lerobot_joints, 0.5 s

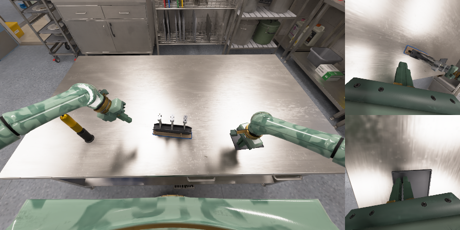R joints 43 54 -75 88 80 -74 -48, 394 -346 775, 0 0 -100, 96 28 0, 6. L joints 52 51 -68 93 107 -70 56, 460 203 902, 5 -50 -86, 9 -86 50, 0. Torso joints 405. Base. Head 0 55. Camera 117 0 1431, 57 0 -82, 0 -100 0
{"right_j1.pos": 42.8, "right_j2.pos": 54.1, "right_j3.pos": -74.7, "right_j4.pos": 88.2, "right_j5.pos": 80.5, "right_j6.pos": -73.6, "right_j7.pos": -48.3, "right_grip.pos": 6, "left_j1.pos": 52.2, "left_j2.pos": 50.9, "left_j3.pos": -68.3, "left_j4.pos": 93.2, "left_j5.pos": 106.9, "left_j6.pos": -69.5, "left_j7.pos": 56.3, "left_grip.pos": 0, "t1.pos": 404.7, "forward.pos": 0.0, "left.pos": 0.0, "turn_left.pos": 0.0, "pan.pos": 0.0, "tilt.pos": 54.9}

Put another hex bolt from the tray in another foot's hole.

{"right_j1.pos": 43.7, "right_j2.pos": 57.8, "right_j3.pos": -72.4, "right_j4.pos": 94.2, "right_j5.pos": 85.5, "right_j6.pos": -73.1, "right_j7.pos": -47.1, "right_grip.pos": 0, "left_j1.pos": 52.2, "left_j2.pos": 50.9, "left_j3.pos": -68.3, "left_j4.pos": 93.2, "left_j5.pos": 106.9, "left_j6.pos": -69.5, "left_j7.pos": 56.3, "left_grip.pos": 0, "t1.pos": 404.7, "forward.pos": 0.0, "left.pos": 0.0, "turn_left.pos": 0.0, "pan.pos": 0.0, "tilt.pos": 54.9}
